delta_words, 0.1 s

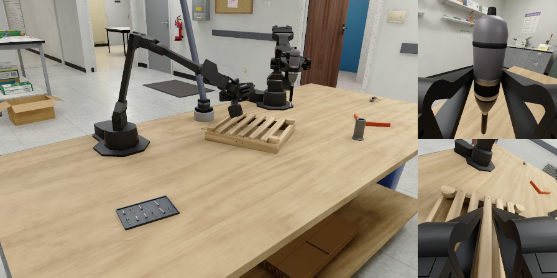R 159 355 1329, 51 50 70, 86 -36 -37, 12. L 304 192 1162, -10 0 -99, -99 1 10, 35. Camera 512, 0 37 93, 100 0 0

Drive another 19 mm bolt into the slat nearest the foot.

R left 34 down 18 away 25 tipnear 8 ccw 9 tipleft 1 L left 30 down 28 near 6 cw 3 close 10
